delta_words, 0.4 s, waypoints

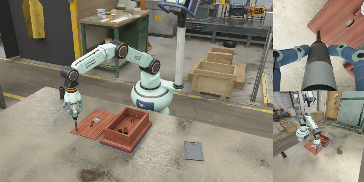R -348 764 1209, 0 100 2, 99 0 -15, 29, tips 0 -24 144, 20 14 145, -17 8 143. Base. Camera 907, 1 45 89, 100 -2 0

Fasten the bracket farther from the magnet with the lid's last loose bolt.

R down 10 close 15t500516493i479485487m518491490
